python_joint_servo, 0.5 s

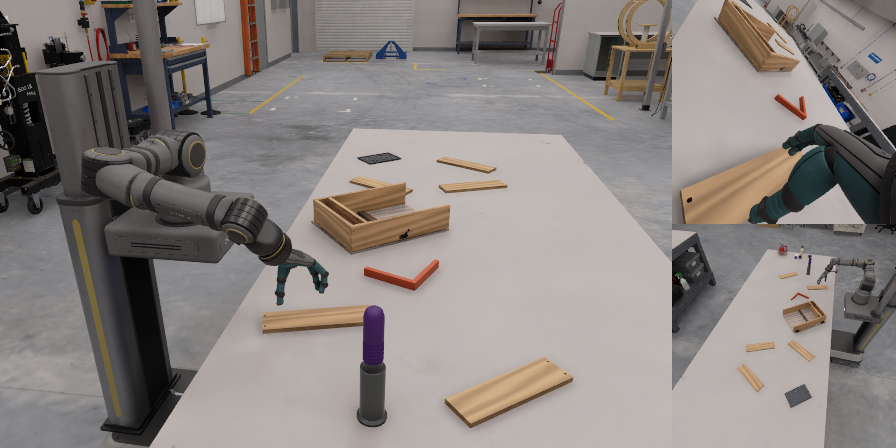R joints 102 82 81 94 -49 60 -64, 409 -256 67, 1 0 -100, 72 69 1, 76, tips 13 -5 104, 17 84 105, 4 84 105. Torso joints 505. Base. Camera 643 -1135 607, -16 90 -40, 98 17 -1
arm.servo_j([1.774, 1.429, 1.419, 1.647, -0.856, 1.052, -1.113])
arm.gripper.move(0.076)
arm.move_thumb(0.013, -0.005, 0.104)
arm.move_index(0.017, 0.084, 0.105)
arm.move_middle(0.004, 0.084, 0.105)
torso.move(0.505)
base.move(0.000, 0.000, 0.000)

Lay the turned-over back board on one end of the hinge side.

arm.servo_j([1.580, 1.531, 1.454, 1.388, -0.860, 1.348, -1.453])
arm.move_middle(0.004, 0.083, 0.105)
torso.move(0.516)
